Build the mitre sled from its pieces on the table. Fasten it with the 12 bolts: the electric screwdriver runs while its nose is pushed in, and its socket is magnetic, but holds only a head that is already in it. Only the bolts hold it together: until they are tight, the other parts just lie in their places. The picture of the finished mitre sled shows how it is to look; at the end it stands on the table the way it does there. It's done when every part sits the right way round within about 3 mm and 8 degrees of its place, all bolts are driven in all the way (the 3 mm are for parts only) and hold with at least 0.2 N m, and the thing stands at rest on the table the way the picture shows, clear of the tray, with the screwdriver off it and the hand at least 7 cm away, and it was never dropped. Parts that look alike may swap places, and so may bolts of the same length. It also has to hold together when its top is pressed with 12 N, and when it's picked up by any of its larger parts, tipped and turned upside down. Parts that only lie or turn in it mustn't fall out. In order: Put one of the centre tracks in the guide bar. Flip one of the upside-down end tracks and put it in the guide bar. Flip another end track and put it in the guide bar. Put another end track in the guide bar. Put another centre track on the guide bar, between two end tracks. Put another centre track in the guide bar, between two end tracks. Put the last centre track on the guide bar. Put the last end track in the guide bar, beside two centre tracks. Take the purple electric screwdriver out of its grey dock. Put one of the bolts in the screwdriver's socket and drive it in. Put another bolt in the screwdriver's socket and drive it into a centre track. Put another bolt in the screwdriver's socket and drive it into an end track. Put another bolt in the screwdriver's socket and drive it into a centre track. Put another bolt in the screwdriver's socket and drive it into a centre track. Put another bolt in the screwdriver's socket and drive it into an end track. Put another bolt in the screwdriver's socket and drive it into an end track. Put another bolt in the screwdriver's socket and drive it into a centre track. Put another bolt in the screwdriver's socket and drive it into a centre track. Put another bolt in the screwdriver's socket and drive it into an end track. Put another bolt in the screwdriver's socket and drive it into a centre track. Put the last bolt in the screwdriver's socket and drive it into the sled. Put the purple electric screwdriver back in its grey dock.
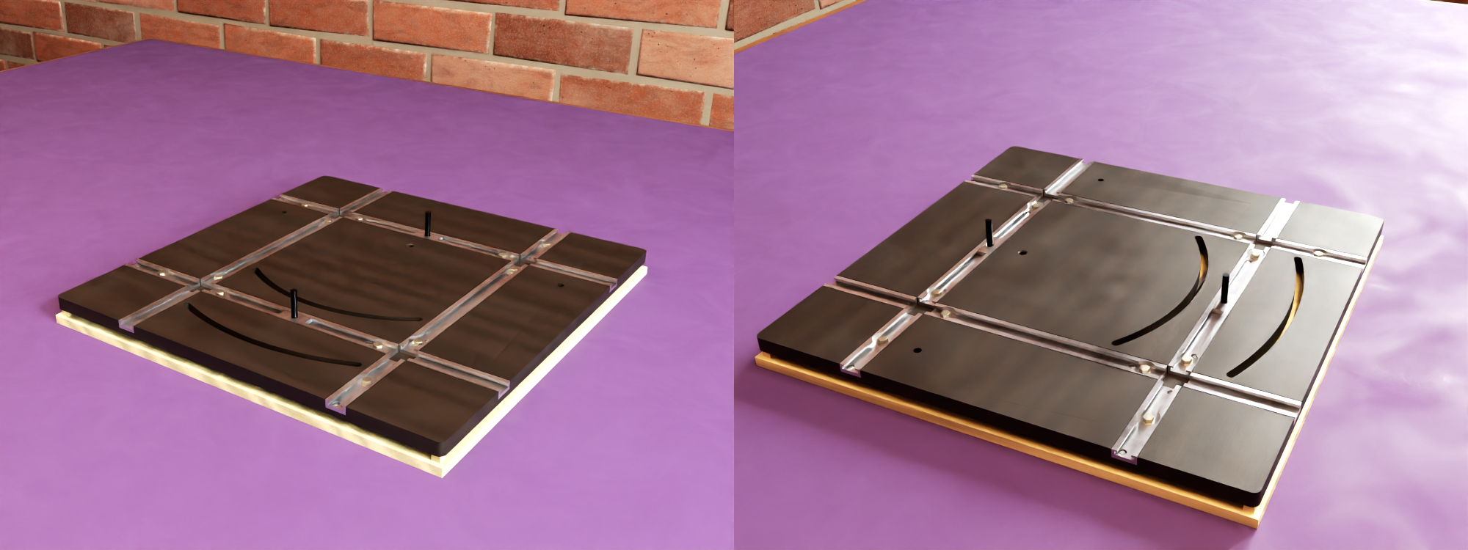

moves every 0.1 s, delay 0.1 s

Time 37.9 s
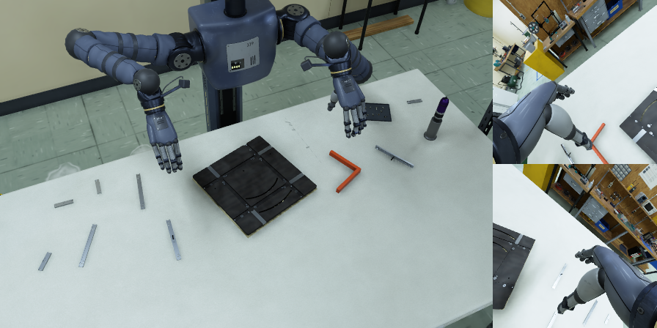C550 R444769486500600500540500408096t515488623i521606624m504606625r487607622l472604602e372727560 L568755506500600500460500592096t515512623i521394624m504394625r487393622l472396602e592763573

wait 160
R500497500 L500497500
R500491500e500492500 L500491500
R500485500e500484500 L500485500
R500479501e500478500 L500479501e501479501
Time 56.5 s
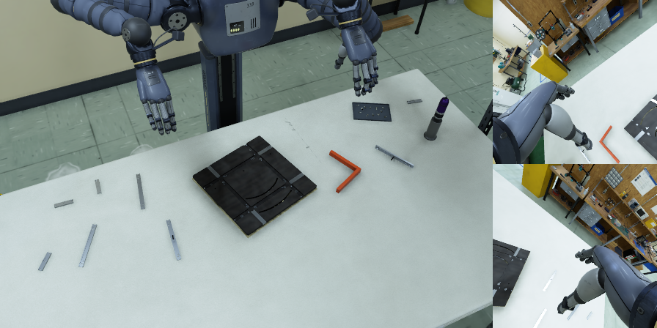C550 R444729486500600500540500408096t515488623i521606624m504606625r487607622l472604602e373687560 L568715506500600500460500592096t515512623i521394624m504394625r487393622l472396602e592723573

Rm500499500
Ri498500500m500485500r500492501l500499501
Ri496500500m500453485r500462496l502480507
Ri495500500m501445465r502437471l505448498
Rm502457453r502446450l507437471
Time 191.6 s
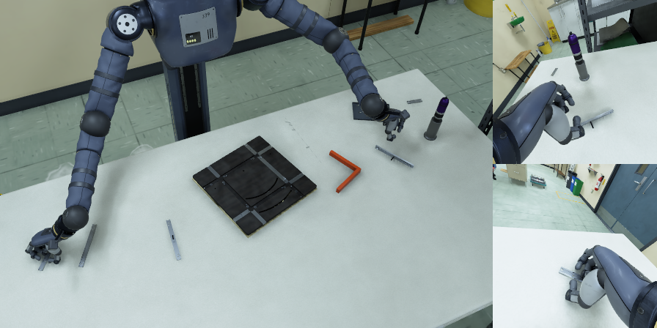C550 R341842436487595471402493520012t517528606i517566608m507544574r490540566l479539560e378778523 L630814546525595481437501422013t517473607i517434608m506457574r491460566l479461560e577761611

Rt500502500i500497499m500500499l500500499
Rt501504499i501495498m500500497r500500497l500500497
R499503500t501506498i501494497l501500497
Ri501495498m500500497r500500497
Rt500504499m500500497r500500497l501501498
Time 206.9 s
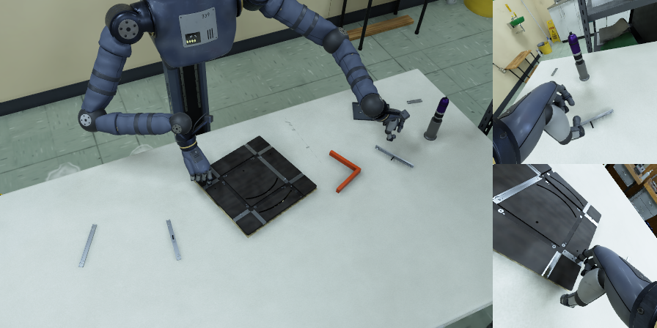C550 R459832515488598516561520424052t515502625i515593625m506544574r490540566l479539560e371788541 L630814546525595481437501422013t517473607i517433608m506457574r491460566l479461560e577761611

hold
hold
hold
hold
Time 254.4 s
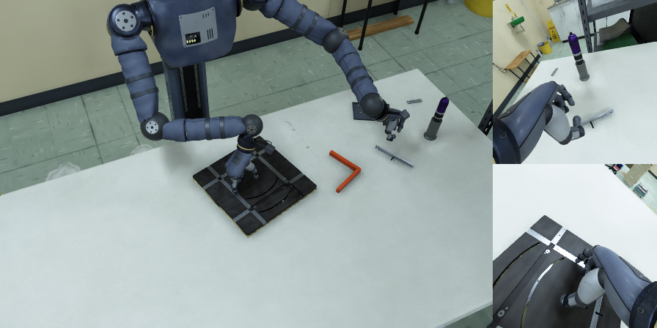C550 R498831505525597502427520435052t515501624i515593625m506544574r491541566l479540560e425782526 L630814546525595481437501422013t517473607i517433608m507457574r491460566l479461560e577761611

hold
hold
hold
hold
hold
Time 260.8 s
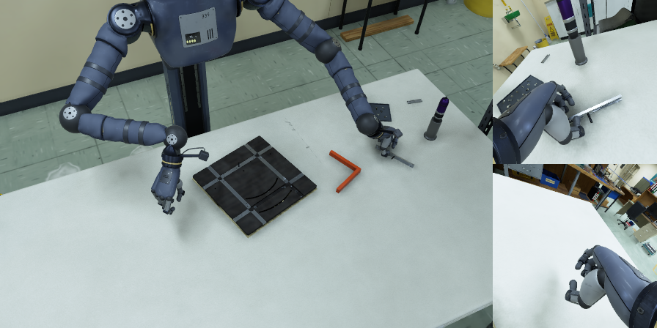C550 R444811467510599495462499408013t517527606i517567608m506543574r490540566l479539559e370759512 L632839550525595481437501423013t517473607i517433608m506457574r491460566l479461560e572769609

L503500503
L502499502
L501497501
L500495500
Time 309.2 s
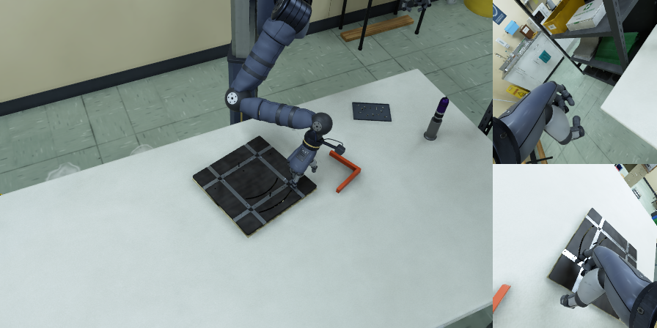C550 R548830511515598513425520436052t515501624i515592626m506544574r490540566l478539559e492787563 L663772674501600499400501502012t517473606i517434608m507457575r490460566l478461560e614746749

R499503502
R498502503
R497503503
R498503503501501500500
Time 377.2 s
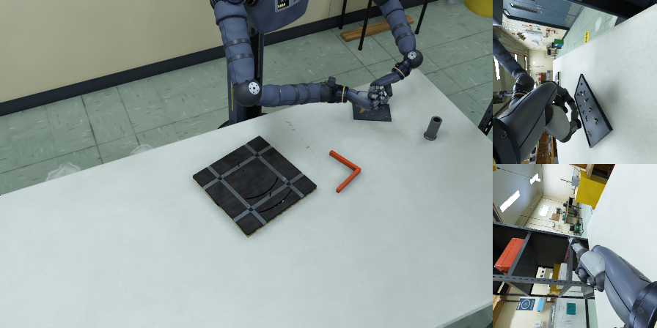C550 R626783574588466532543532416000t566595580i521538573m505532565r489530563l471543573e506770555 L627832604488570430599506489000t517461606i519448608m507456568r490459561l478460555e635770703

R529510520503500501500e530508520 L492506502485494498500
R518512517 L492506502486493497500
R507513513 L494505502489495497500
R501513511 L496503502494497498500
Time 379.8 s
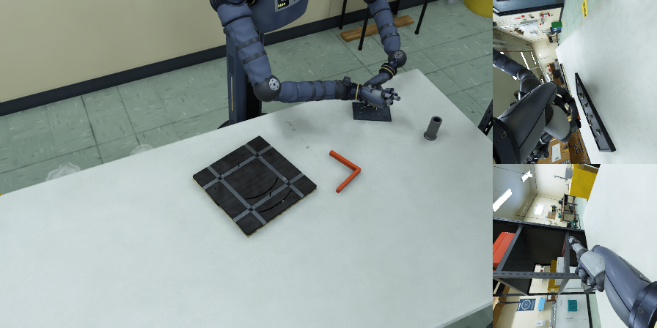C550 R637792585588465530543536417000t566595580i521538573m505532565r489530563l471543573e516776565 L623833603500550414600500500000t517460606i519448608m507455563r490457557l478458551e629774711

Lr500500499
Ri500500496 L500500498
L500500497
hold
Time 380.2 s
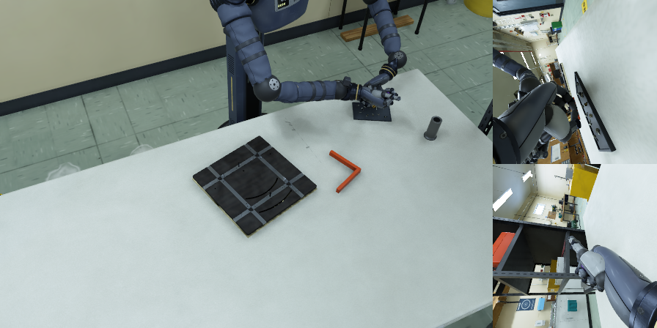C550 R637792585588465531543536417000t566595580i521538573m505532565r489530563l471543573e516776565 L623834602500550414600500500000t517460606i519448608m507455563r490457556l478458551e629775711

hold
L500500499t501495498
hold
hold
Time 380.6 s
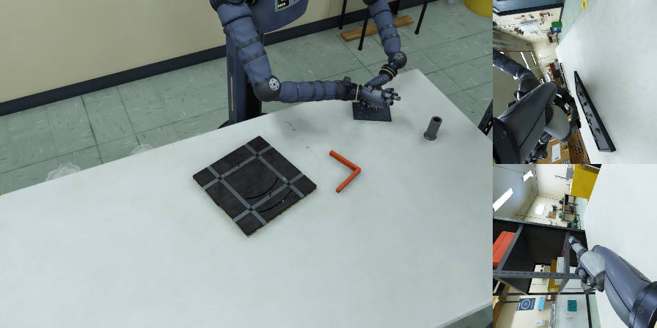C550 R637792585588465531543535417000t566595580i521538572m505532564r489530563l471543573e516776565 L623834602500550414600500500000t517460606i519448608m507455563r490457556l478458551e629775710

hold
hold
L500499500501500500500t501494497i501507496
L500499500503500500500
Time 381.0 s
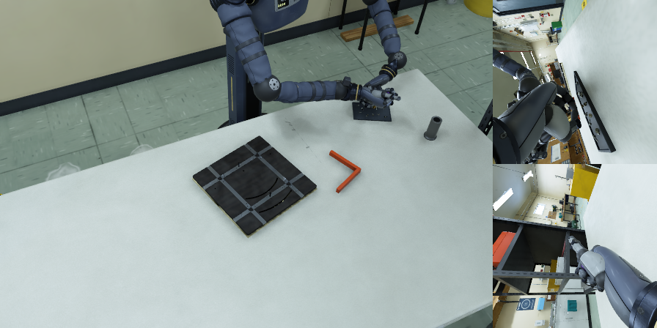C550 R637792585588465531543535417000t566595580i521538572m505532564r489530563l471543573e516776565 L623834602500550414600500500000t517460606i519448608m507455563r490457556l478458551e629775710

L500498500506500500500
L500497501510500500500t501493497
L499496501513500500500
R499500501 L499496502514500499500
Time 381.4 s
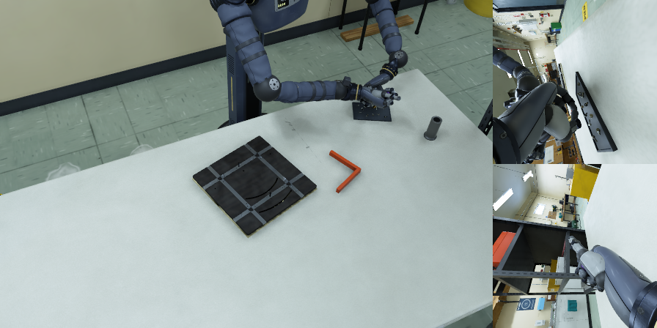C550 R637792585588465531543535417000t566595580i521538572m505532564r489530563l471543573e516776565 L623833603500560420600500500000t518460606i519448608m507455563r490457556l478458551e633771709

L499496502512500499500i502507495
L500497501508500500500
L500498500505500501500t500494496
R500499500 L500499500501500500500
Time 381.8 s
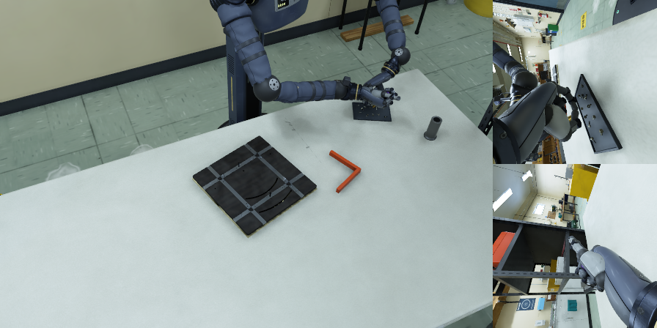C550 R636792585588465531543536417000t566595580i521538572m505532564r489530563l471543573e516776565 L622833603500571430600500500000t518460607i522448608m507455563r490457556l478458551e636768706

L499498499498500500500
L499497499495500500500
L499497498492500500500
L500497498491500500500
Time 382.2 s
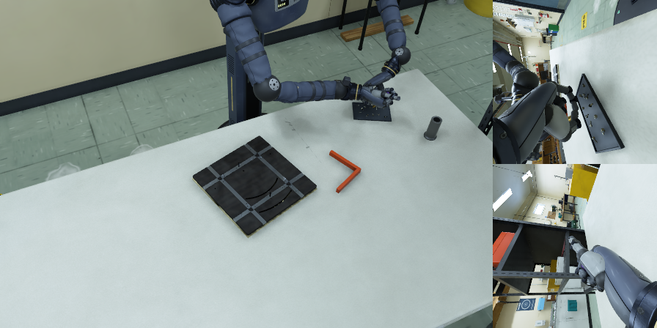C550 R637792585588465531543536417000t566595580i521538572m505532564r489530563l471543573e516776565 L622832603500568427600500500000t517460606i523448607m507455563r490457556l478458551e635769708

L500497498492500500500
L500498499494500500500
Lt501493497
hold
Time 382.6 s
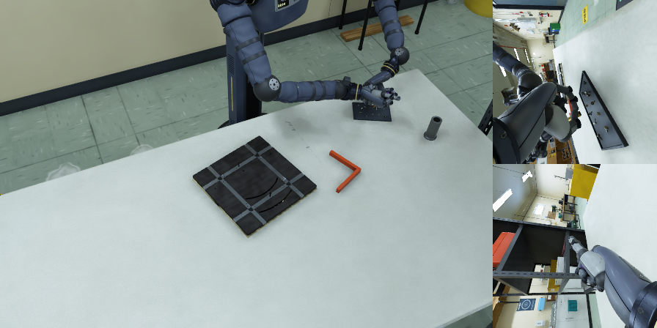C550 R637792585588465530543536417000t566595580i521538572m505532564r489530563l471543573e516776565 L622830602500560420600500500000t517460606i523448607m507455563r490457556l478458551e634770709

L499500499t502493497
hold
hold
Lt502494497i498506496
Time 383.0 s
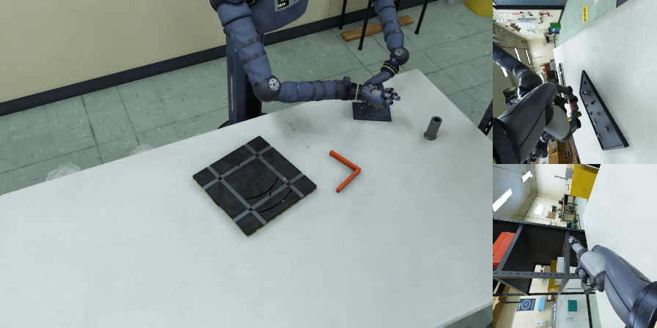C550 R637792585588465531543536417000t566595580i521538572m505532564r489530563l471543573e516776565 L622830602500560420600500500000t517460607i523448608m507455563r490457556l478458551e634770709

L500500500t502495498i498505497
L500501501t502496498
L500503503t502497498i499504497m500500501r500500501
L500505504i499503498l501501501
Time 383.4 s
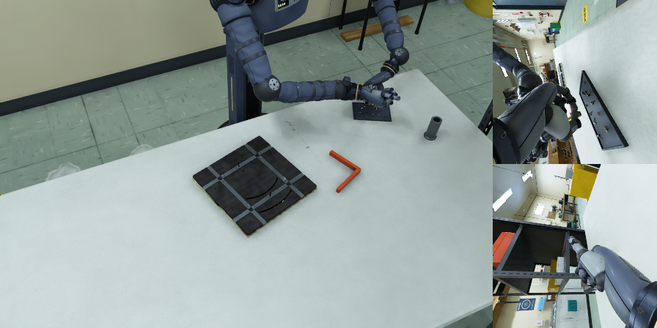C550 R637792585588465531543536417000t566595580i521538572m505532564r489530563l471543573e516776565 L622831602500560420600500500000t518460607i520448608m507455563r490457556l478458551e633770710

Ri500500497 L500507505t501498498m500501502r500501502l501501502
L499508505t500498499m500501503r500501502l501501502
L499508505r500501502
Rr500501497 L499507505i500502499m500500502r500500502l500501502
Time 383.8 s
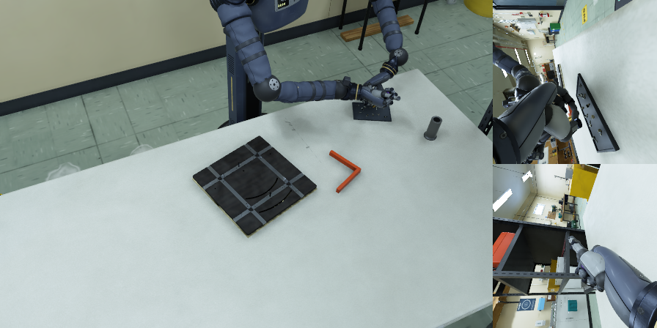C550 R637792585588465530543536417000t566595580i521538572m505532564r489530563l471543573e516776565 L622834604500560420600500500000t519460606i519448608m507456566r490458558l479459553e632771710

L500505503m500500502r500500502
L500503502
Lt499498499
hold
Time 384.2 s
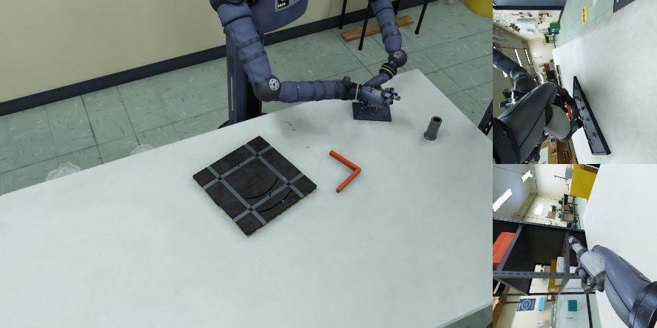C550 R637792585588465530543536417000t566595580i521538572m505532564r489530563l471543573e516776565 L622836605500560420600500500000t519460607i519448608m507456568r490458560l478460555e632772711

Lm500500501
hold
Ll501500501
Lr500501501
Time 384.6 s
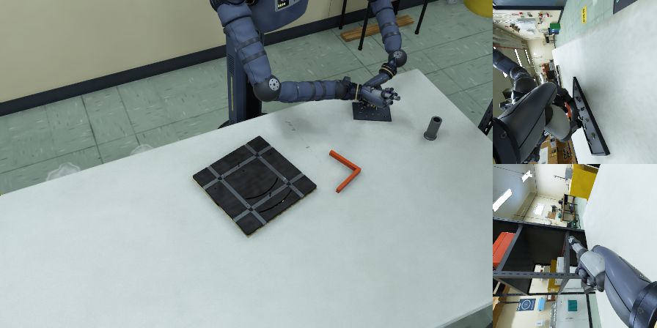C550 R637792585588465530543536417000t566595580i521538572m505532564r489530563l471543573e516776565 L622836605500560420600500500000t518460607i519448608m507456568r490459561l479460556e632772711

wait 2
R500498500 L499500502
R500496498 L499501504
R499491494e499494493 L499501504503500501500
R494487491498500500500 L499500502507499503500
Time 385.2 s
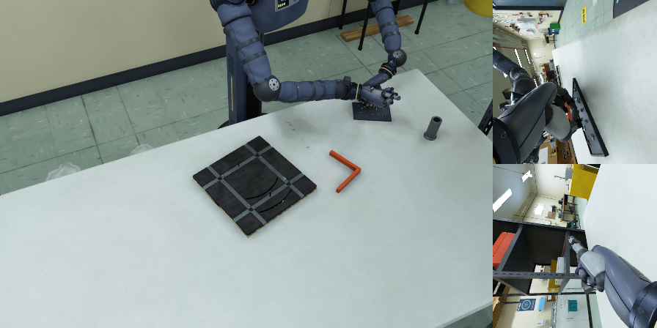C550 R636790584588465530543536417000t566595580i521538572m505532564r489530563l471543573e516775564 L622836607500561421600500500000t518460607i519448608m507456568r490459561l479460556e632771711

R485485488495501501500 L499498500511498505500
R474484486493501501500e477489479 L498497498515497506500
R464484486490501500500 L498496496516497506500
R457486486487501500500 L498496495516497507500
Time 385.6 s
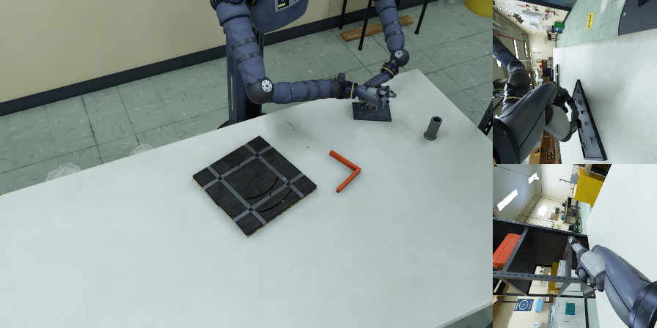C550 R626784579589469532541528413000t566595580i521538572m505532564r489530563l471543573e506771556 L622836606497575434600508505000t518460607i519448608m507456568r490459561l479460556e636769707

R453487486486501501500e459485478 L498496495517496508500
R452486485485501500500m500501496 L498496495517496508500
R452487486485501500500 L499496495516497508500
R451489487485501499500e456482488 L499497495515497509500
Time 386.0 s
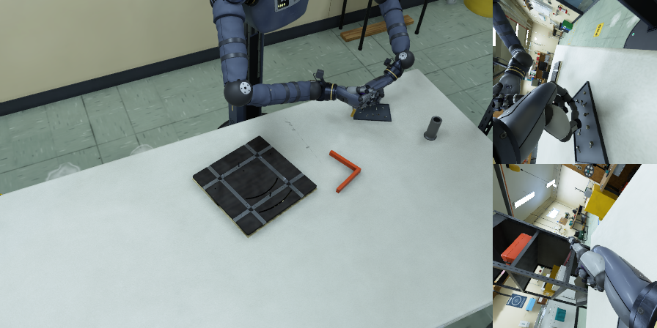C550 R606779572590477536539509408000t566595580i521538572m505532564r489530563l471543573e487764547 L621835605489588454597518513000t518460607i519448608m507456568r490459561l479460556e638767698

R451491487486501499500 L498497495515497509500
R454493487486500499500m500501496 L498497495516497509500
R458495488487500500500 L499498495515496510500
R465496490489500500500e468482499 L500499495514496510500
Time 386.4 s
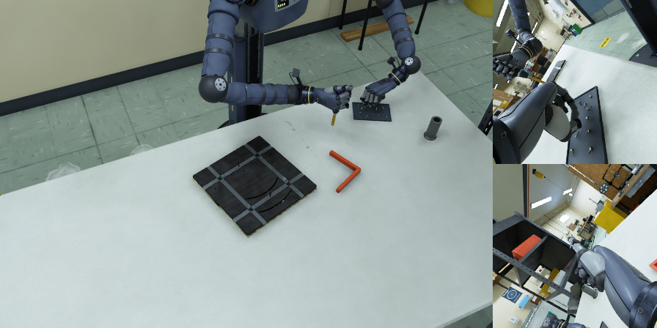C550 R586776567591484539538490408000t566595580i521537572m505532564r489530563l471543573e468756545 L620834603478594475593528524000t518460607i519448608m507456568r490459561l479460556e639767689

R475497493492499500500 L500501496513497509500
R486497497495499499500 L500505497510498507500t499499499
R495499499 L499510499506499504500
L500511500
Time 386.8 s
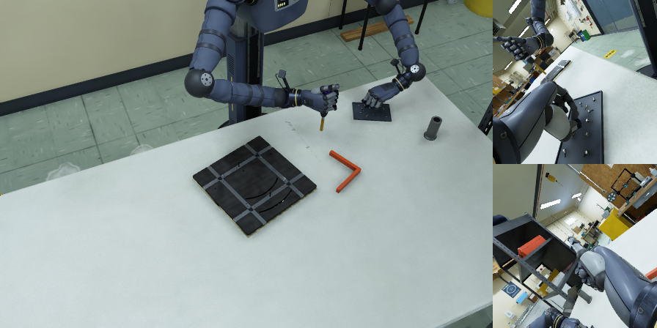C550 R578775565590486541538482409000t566595580i521537572m505532564r489530563l471543573e462752545 L619836602468594488589534531000t517461606i519448608m507456568r490459561l479460556e637768681

L500510500501500500500
L500507500
L500504500
L501502500
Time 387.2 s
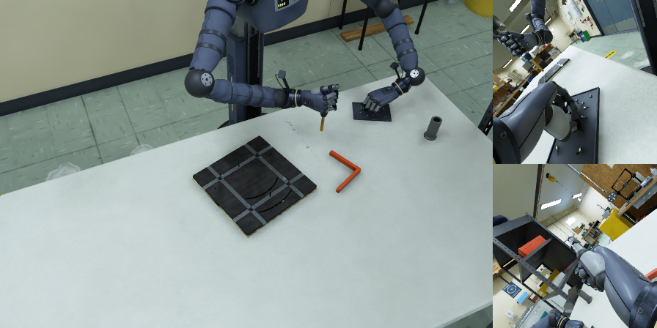C550 R579775565590486541538482409000t566595580i521537572m505532564r489530563l471543573e462752545 L619840602468594489589534532000t517461606i519448608m507456568r490459561l479460556e636770679

hold
hold
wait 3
Lt500499500i500501500
L500500500500500501500t500501500i500499500
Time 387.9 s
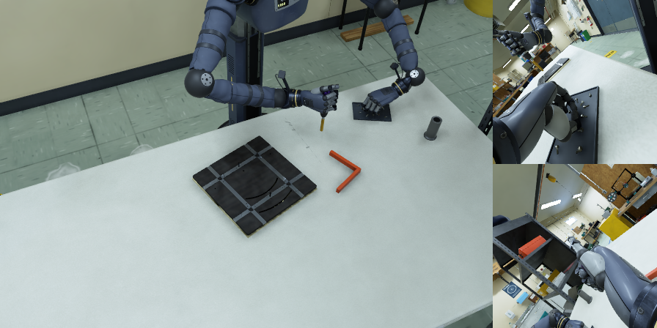C550 R579775565590486541538482409000t566595580i521537572m505532564r489530563l471543573e462752545 L619840602468594489589534532000t517461606i519448608m507456568r490459561l479460556e636770679

Lt500503500i500498500
Lt500504500i500496500
Lt500505501i499496500
hold
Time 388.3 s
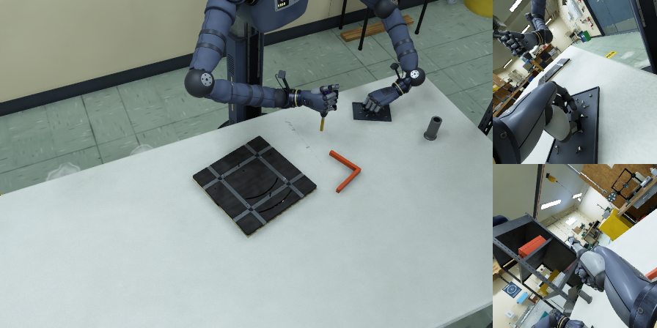C550 R579775565590486541538482409000t566595580i521537572m505532564r489530563l471543573e462752545 L619839602467594489588534532000t517463606i519444608m507456569r490459561l479460556e636770679

Lt500504501
Lt500504500
hold
Lt500504501
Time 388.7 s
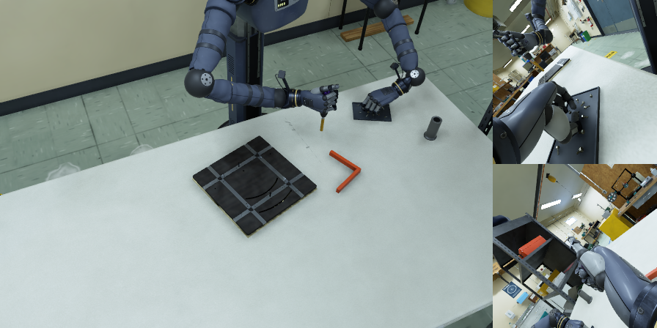C550 R578775565590486541538482409000t566595580i521537572m505532564r489530563l471543573e462752545 L619839602468594489588534532000t517465605i518443608m507456569r490459561l479460556e636770679

hold
Lt500504502
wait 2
L501502501
L501500501
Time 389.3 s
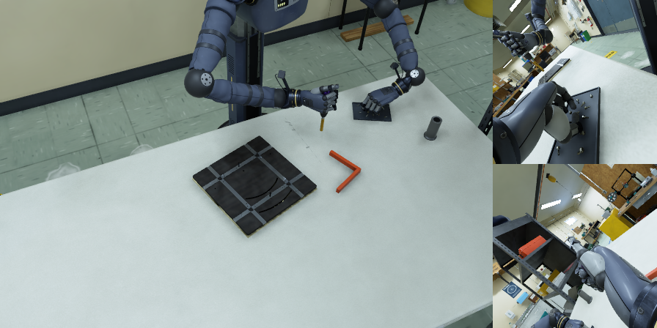C550 R578775565590486541538482409000t566595580i521537572m505532564r489530563l471543573e462752545 L619839602468594489589534532001t517466606i518443608m507456569r490459561l479460556e636769679

L501496500500499500500
L502492499500499499500
L506486497501498496500t500498500i500498500m500500502r500500501l500500501
L510482494503495492500t500496500r500500502l500500502
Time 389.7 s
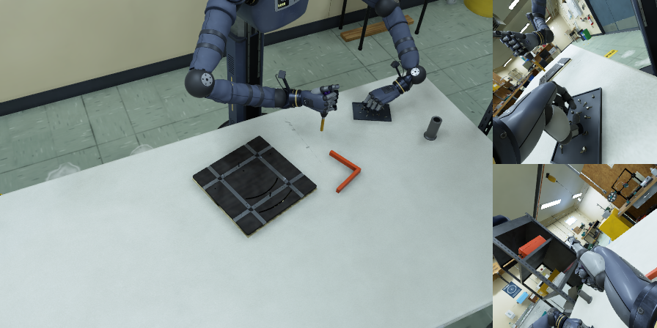C550 R579775565590486541538482409000t566595580i521537572m505532564r489530563l471543573e462752545 L621836601471595489589531534004t517468607i518443608m507456569r490459562l479460556e638767680

L515480491504492490500
L518480489505490489500t500498499m499500502r500500502l500500502
L519481488505488490500m499500504r500500502
L517483488504486492500m500500502r500500502
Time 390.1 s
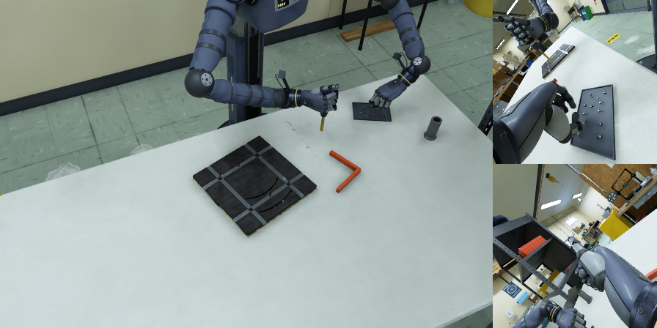C550 R579775565590486541538482409000t566595580i521537572m505532564r489530563l471543573e462752545 L629828597487599493586515548001t517465606i518441608m506456572r490459564l479460558e642760682

L516485489504485493500m500500502l500501501
L515486490504484494500
L516488490503483496500
L515491492503483497500
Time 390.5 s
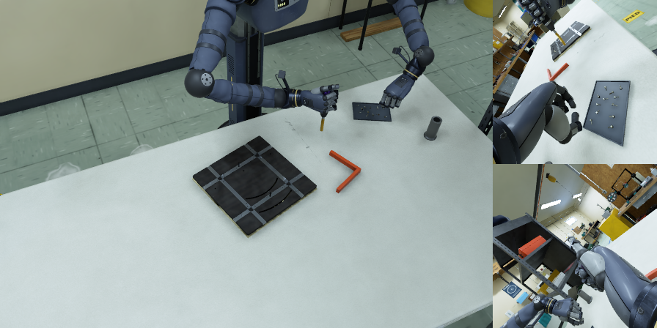C550 R579775565590486541538482409000t566595580i521537572m505532564r489530563l471543573e462752545 L636822593497600497573504568001t517465606i518441608m506457574r490459565l479461559e645755683

L511496494502486498500
L509500495501490498500
L505503497501494499500
L502504499500497499500
